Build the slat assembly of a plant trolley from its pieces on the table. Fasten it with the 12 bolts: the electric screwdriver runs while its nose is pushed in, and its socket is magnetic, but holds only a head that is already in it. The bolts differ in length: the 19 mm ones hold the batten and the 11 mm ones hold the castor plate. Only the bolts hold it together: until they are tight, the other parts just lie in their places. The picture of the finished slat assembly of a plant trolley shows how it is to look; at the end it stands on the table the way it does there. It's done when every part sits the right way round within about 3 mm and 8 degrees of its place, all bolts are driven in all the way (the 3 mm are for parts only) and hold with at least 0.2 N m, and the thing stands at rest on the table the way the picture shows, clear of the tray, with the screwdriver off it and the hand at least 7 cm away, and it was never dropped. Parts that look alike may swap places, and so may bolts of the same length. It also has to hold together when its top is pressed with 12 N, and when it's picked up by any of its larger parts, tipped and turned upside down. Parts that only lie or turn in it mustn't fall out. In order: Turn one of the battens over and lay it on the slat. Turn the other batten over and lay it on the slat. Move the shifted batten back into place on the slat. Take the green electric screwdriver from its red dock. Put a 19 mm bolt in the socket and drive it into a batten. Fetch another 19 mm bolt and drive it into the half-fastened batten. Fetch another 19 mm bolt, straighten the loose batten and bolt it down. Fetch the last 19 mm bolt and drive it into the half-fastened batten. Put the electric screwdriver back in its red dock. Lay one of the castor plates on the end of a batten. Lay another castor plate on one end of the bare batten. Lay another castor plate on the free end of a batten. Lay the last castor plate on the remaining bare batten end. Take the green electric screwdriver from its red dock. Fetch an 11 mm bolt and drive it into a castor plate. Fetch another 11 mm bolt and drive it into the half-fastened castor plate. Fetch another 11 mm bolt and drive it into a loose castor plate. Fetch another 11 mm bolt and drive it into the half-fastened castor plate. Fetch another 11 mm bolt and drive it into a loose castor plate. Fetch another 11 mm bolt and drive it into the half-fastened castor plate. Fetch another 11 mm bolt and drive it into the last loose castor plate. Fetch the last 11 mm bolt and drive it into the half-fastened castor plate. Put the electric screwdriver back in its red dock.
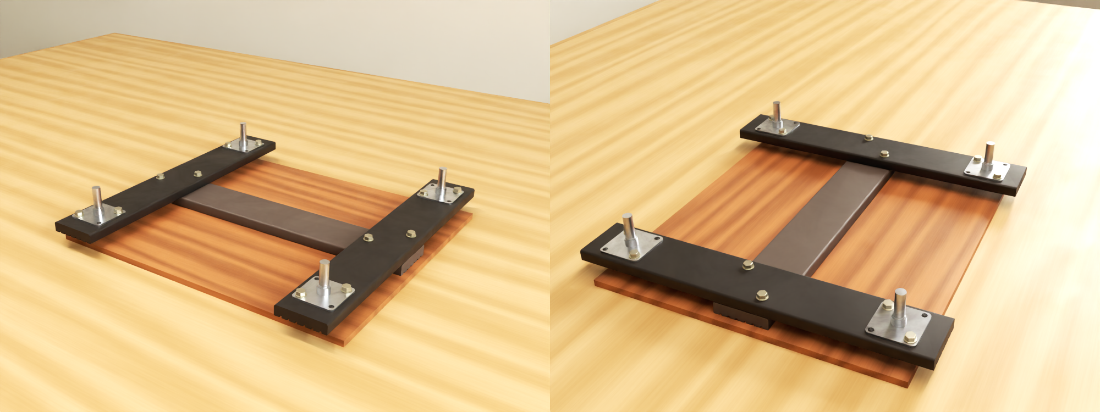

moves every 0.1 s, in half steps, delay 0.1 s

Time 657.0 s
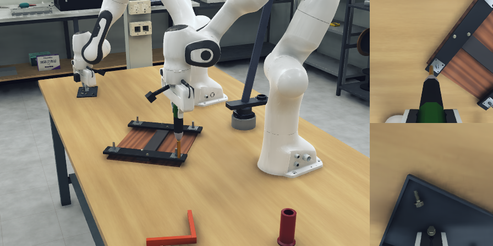C523 R372696827500600500555500416003e450561809 L490650624499600501462499593030e588532623

R500470500 L502476501
R500450500 L500454500
R502436494498502499500 L491436509
R508428481493508500500 L475434529
R518438457487518501500 L459442552
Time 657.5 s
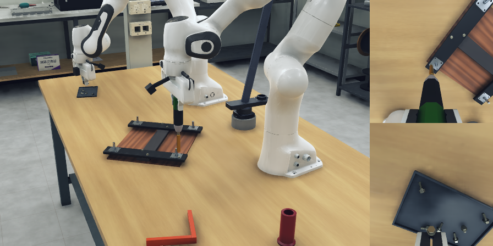C523 R373686827499600500554500416003e455555807 L490641625498600501462499593030e596534623

R529458430477528501500 L445452569
R539478410470536501500 L440460578
R542484405466540500500 L440464578
R543484403465538498500 L439462577
R543486403465538495500 L439462577
